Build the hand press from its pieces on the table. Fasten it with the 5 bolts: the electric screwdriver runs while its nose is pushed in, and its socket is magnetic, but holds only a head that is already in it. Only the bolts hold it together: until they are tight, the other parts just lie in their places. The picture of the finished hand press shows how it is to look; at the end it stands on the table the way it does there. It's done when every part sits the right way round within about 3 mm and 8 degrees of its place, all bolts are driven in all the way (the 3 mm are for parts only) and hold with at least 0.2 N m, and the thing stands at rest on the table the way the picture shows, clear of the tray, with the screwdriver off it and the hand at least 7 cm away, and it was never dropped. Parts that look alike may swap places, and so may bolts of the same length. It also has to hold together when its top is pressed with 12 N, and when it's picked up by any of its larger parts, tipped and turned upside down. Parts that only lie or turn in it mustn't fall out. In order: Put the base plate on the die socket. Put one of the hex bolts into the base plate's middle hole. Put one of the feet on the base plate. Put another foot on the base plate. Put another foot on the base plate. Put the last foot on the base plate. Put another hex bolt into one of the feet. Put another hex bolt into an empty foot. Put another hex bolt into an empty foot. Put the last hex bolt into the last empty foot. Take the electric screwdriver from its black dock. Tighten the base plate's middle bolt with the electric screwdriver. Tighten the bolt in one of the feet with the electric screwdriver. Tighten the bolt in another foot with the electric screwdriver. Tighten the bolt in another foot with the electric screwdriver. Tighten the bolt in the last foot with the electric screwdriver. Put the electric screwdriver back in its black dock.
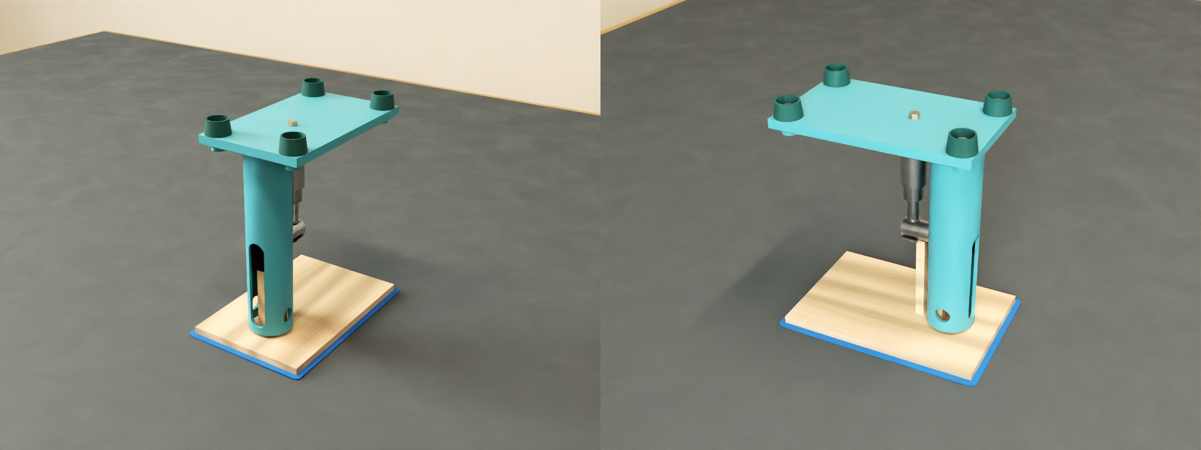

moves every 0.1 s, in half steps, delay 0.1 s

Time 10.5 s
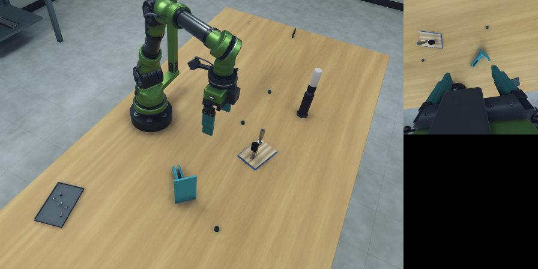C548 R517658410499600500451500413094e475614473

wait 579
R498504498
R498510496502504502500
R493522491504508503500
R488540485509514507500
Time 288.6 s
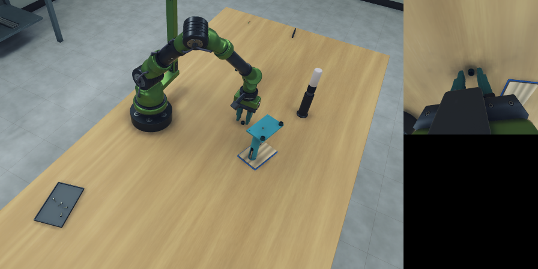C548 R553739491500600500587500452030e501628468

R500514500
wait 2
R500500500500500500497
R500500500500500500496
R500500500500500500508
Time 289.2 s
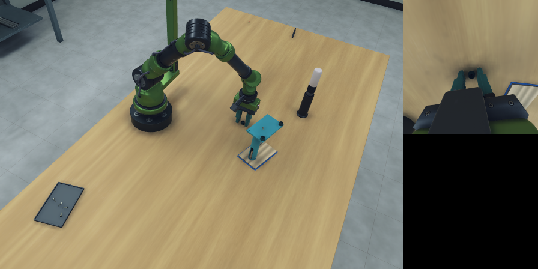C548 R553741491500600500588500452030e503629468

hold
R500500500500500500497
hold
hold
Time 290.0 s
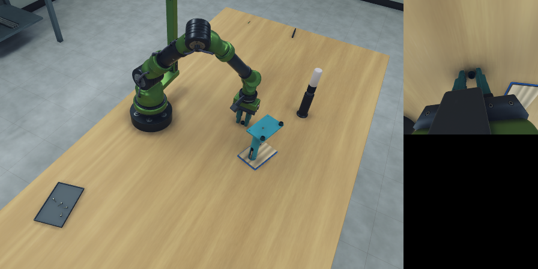C548 R553741491500600500588500452026e503629468

hold
R500500500500500500497
hold
R500500500500500500497
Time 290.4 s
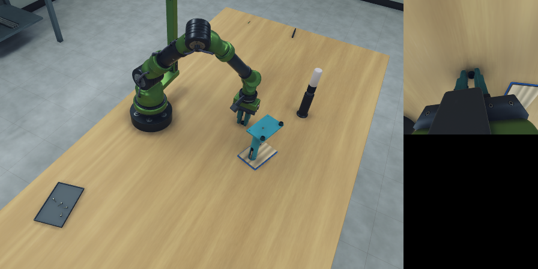C548 R553741491500600500588500452019e503629468

hold
R500500500500500500497
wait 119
R502494498
R502486498
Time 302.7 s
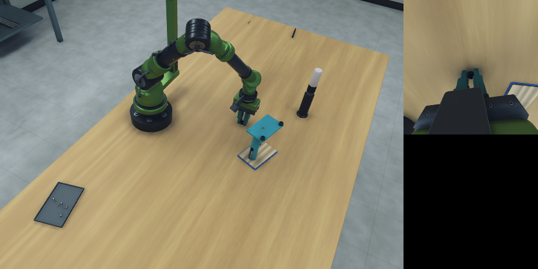C548 R553741491500600500588500452016e502629468

R502470498e481490494
R502452496500498500500
R503436492
R505426489500498500500
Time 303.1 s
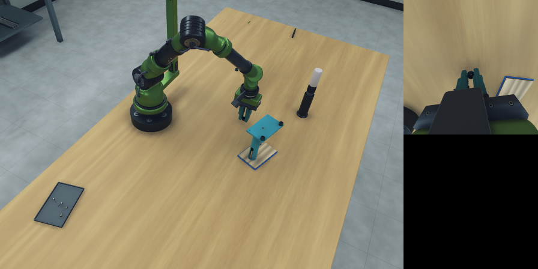C548 R554731490500600500588500452016e497625468

R510418487500496500500
R512412484500494500500
R514408480500494500500
R515408476500494502500
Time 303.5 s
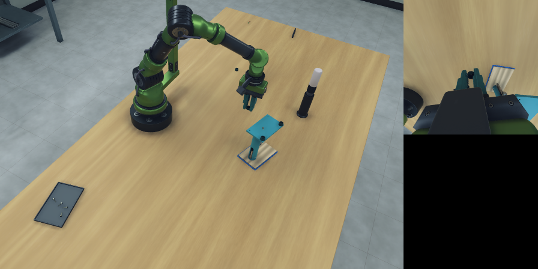C548 R556712486500600500590500455016e488619471

R520414467500490502500
R529422458500486500500
R538450445500482500500
R546488430500478500500
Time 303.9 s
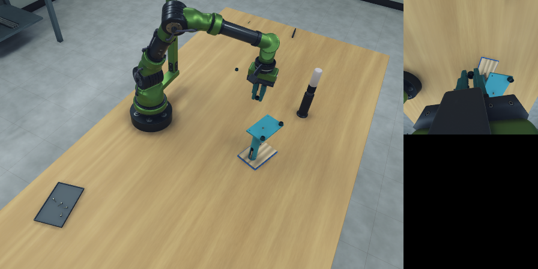C548 R562695477500600500593500464016e487619470

R542520434500480500500
R533538454500486500500
R519540474498492500500
R509532489
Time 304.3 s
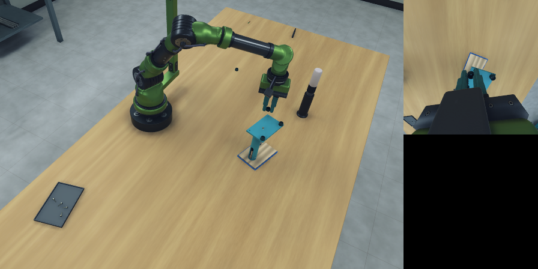C548 R569702467499600500597501475016e494625463

R503518496
R500506500500500498500
R500502500
hold
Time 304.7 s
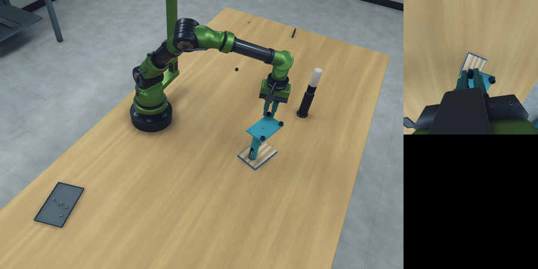C548 R570704466500600500597500476016e494626463

R500500500
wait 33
R500502500
R500506500500500502500
R498508498
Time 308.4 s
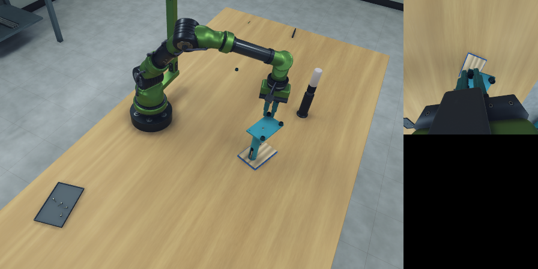C548 R570705466500600500597500476016e495626463

R498506498500500502500e505508489
R500504498500500502500
hold
hold
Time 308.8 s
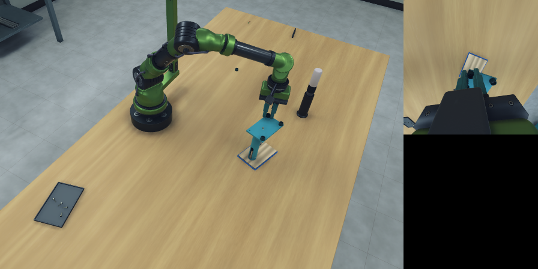C548 R569706466498600500597502476016e495627461

R500500500
hold
hold
hold
hold
hold
R500500500500500500511
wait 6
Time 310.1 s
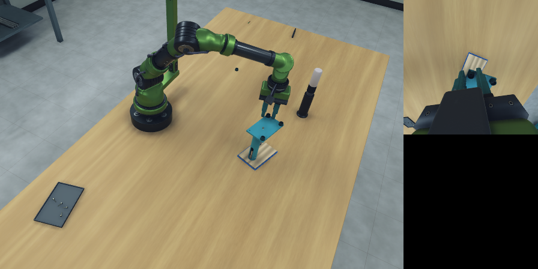C548 R569706466498600500597502476027e495627461

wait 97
R500496500
R500486500
R499472506500500500503
R498462516500498500500
R495470539500494500500
